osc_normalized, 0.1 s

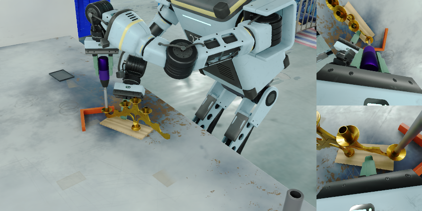R 501 11 786, 52 48 -71, 67 -74 0, 0. L 548 -34 960, 0 0 -100, 87 -50 0, 36. Base. Camera 1000 1012 1442, -48 -73 -48, -84 54 1

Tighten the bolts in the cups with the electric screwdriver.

[0.000, 0.000, 0.000, 0.000, 0.000, 0.000, 1.00, 0.000, 0.000, 0.000, 0.000, 0.000, 0.000, 0.99, 0.000, 0.000, 0.000]
